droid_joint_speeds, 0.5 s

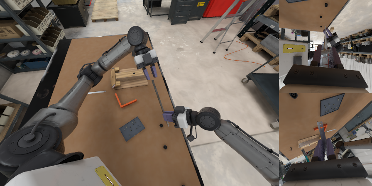R joints 80 33 -92 112 114 -47 -15, 404 25 196, -29 71 -64, -91 0 41, 10. L joints 58 42 -35 103 117 -98 -63, 467 185 327, -30 -71 -64, 85 -50 16, 24. Torso joints 294. Base. Head 40 60. Camera 211 43 667, 38 32 -87, 64 -77 0

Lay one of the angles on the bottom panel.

[0.00, 0.00, 0.00, 0.00, 0.00, 0.00, 0.00, 0.92, 0.05, 0.01, 0.02, -0.06, 0.04, -0.06, -0.02, 0.74, 0.000, 0.000, 0.000, 0.000, 0.00, 0.00]
